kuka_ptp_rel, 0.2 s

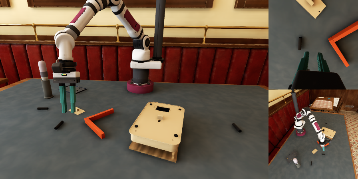R joints 34 46 88 2 44 120, 432 -254 71, 22 2 -97, -8 100 1, 20. Camera 898 12 334, -93 -5 -35, -6 100 1

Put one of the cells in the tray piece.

PTP_REL {A1 3.75, A2 1.97, A3 0.79, A4 3.01, A5 -4.14, A6 1.52}
